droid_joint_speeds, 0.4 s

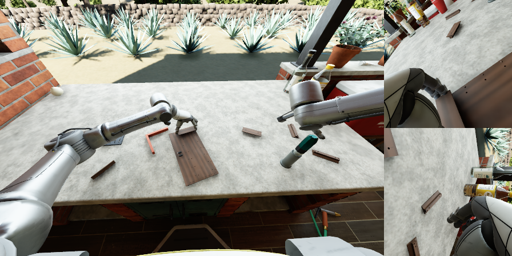R joints -54 136 30 128 60 -79 71, 484 -523 171, -40 -63 -67, 91 -35 -22, 104, tips 9 -10 133, 25 112 135, 6 113 135, -11 113 131. L joints 55 37 -57 102 67 -59 -2, 636 7 24, 1 -1 -100, -34 94 -2, 92, tips 10 2 135, 26 -106 136, 7 -105 136, -11 -47 60. Torso joints 620. Base. Camera 136 -5 560, 69 -3 -72, -4 -100 0

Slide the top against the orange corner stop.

[0.00, 0.00, 0.00, 0.00, 0.00, 0.00, 0.00, 0.00, 0.000, 0.000, 0.000, 0.000, 0.000, 0.000, 0.000, 0.000, 0.000, 0.000, 0.000, 0.000, -0.16, 0.27, 0.08, 0.24, -0.03, 0.02, 0.09, 0.26, 0.000, 0.003, 0.000, 0.000, 0.000, 0.000, 0.000, 0.000, 0.000, 0.000, 0.000, 0.000, 0.000, 0.000, 0.000, 0.000]
